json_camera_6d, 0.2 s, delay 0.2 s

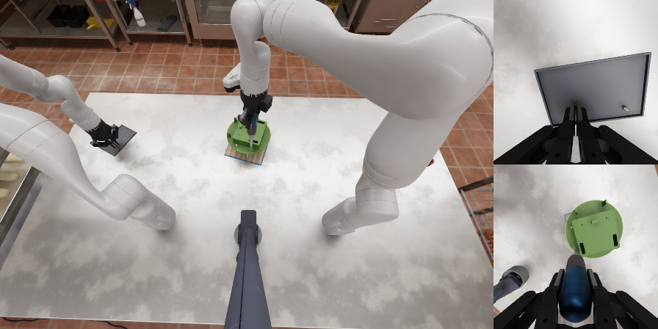R 18 -147 669, -1 45 89, 54 -75 38, 34. L -598 -94 914, 3 46 89, 60 -72 35, 2. Camera 805, 0 -44 -90
{"right": {"position": [0.018, -0.147, 0.669], "rotation": [-0.840, -0.489, 0.236, 0.543, -0.748, 0.382], "gripper": 0.034}, "left": {"position": [-0.598, -0.094, 0.914], "rotation": [-0.799, -0.522, 0.299, 0.601, -0.717, 0.353], "gripper": 0.002}}

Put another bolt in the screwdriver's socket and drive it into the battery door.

{"right": {"position": [0.018, -0.148, 0.669], "rotation": [-0.840, -0.488, 0.236, 0.543, -0.748, 0.382], "gripper": 0.000}, "left": {"position": [-0.598, -0.094, 0.914], "rotation": [-0.800, -0.521, 0.299, 0.600, -0.718, 0.352], "gripper": 0.000}}
